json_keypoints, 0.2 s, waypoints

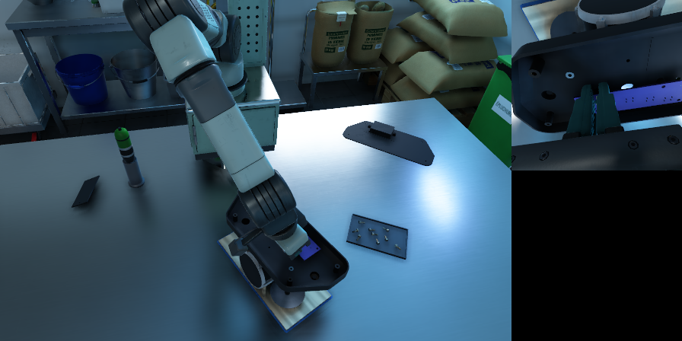R 494 56 892, -15 32 -94, -91 -41 0, 8. Camera 883 -114 1517, -70 16 -69, 20 98 2
{"arm": {"points": [511.6, 17.5, 1004.1, 507.1, 61.5, 891.7, 481.2, 50.0, 891.7]}}

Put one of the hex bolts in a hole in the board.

{"arm": {"points": [511.7, 17.6, 1002.6, 503.3, 59.8, 890.2, 485.0, 51.6, 890.2]}}
